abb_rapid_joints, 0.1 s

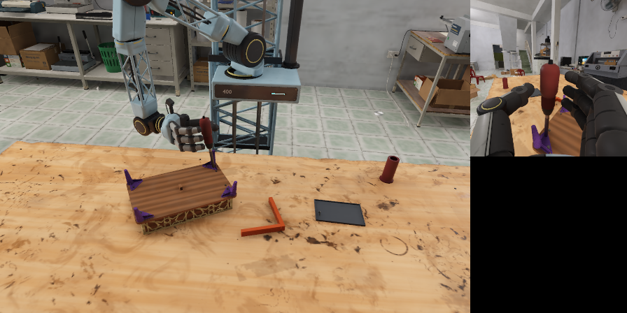R joints 47 55 -3 130 70 100 -94, 477 -100 196, 49 86 16, 87 -49 -3, 55, tips 0 -40 176, 30 38 178, 0 38 178, -30 38 178. Torso joints 482. Camera 1359 60 702, -83 -6 -56, -8 100 2
MoveAbsJ [46.9,55.0,-3.3,129.7,69.8,100.5,-93.7], vmax, fine, tool0;
g_MoveTo 55.4;
Set_thumb [0.0,-40.2,176.1];
Set_index [30.3,38.4,178.1];
Set_middle [0.0,38.4,178.2];
Set_ring [-30.3,38.5,178.1];
Set_torso [482.2];

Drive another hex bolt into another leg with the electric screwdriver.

MoveAbsJ [48.0,55.5,-2.3,129.4,69.3,100.2,-93.7], vmax, fine, tool0;
g_MoveTo 55.5;
Set_thumb [0.0,-41.2,176.0];
Set_index [30.3,38.2,178.0];
Set_middle [0.0,38.1,178.1];
Set_ring [-30.3,38.1,178.0];
Set_torso [483.5];
